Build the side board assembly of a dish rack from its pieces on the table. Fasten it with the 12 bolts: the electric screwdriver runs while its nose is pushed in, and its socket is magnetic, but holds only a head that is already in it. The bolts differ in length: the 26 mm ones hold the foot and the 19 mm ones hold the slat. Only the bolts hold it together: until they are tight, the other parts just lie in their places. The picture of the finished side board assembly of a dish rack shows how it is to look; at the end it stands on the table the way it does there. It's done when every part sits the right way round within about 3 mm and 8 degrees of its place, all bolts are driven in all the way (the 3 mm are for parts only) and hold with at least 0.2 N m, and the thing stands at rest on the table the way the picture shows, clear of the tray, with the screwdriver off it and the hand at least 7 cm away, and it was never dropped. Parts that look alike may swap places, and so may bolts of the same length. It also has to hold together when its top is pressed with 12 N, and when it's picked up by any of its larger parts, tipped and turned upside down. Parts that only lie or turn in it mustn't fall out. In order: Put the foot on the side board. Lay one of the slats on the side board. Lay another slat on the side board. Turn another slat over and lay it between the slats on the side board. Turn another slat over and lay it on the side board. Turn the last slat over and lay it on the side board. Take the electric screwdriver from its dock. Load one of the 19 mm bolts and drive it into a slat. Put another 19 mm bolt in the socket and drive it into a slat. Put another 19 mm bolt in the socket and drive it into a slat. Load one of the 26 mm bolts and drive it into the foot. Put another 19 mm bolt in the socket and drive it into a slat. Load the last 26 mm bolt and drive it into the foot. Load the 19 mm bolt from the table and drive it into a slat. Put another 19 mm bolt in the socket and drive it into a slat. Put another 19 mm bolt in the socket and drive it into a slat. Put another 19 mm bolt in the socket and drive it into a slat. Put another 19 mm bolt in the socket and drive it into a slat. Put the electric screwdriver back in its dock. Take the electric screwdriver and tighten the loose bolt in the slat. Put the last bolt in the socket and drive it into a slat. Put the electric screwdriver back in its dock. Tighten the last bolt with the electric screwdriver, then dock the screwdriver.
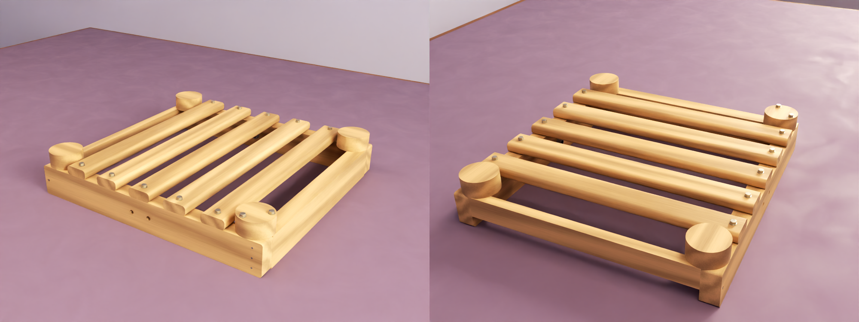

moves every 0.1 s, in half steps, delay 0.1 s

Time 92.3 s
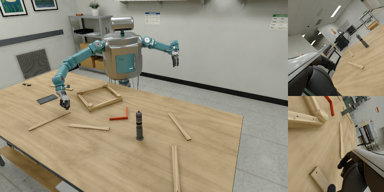C530 R348680524477594475573500432028t516517607i516577608m506543574e336623621 L564627603501591458500542591096t515512623i521394624m504394625e576625709

R500508507t501507499i501493498
R499510504t501507499i501493498m500500497
R500512500t501506499i501495499m500500497
R501512498t500496501i499504502m500500503
R500512500m500500504
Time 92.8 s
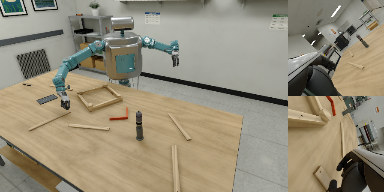C530 R348683526477594475573500432014t517527605i518568605m506543570e335623622 L564627603501591458500542591096t515512623i521394624m504394625e576625709

R498510499
R500512500
R500512500
R500512500
R500512500
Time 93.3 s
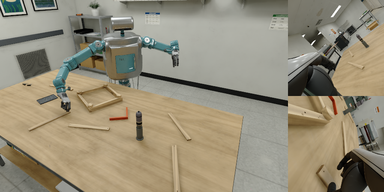C530 R347686525477594475573500432023t517520606i516574608m506543574e336625621 L564627603501591458500542591096t515512623i521394624m504394625e576625709

R502512501
R500512500
R500512500
R500512500
R500512500
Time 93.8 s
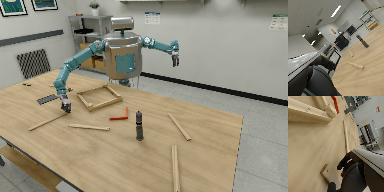C530 R348689526477594475573500432023t517520606i516574608m506543574e337626621 L564627603501591458500542591096t515512623i521394624m504394625e576625709

R501510498
R500510500
R500510500
R499512502
R499512502
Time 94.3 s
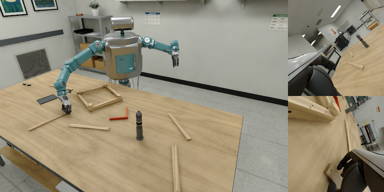C530 R348692525477594475573500432023t517520606i516574608m506543574e338628621 L564627603501591458500542591096t515512623i521394624m504394625e576625709

R502512501
R502512501
R500514500
R500500500
Ri500500501
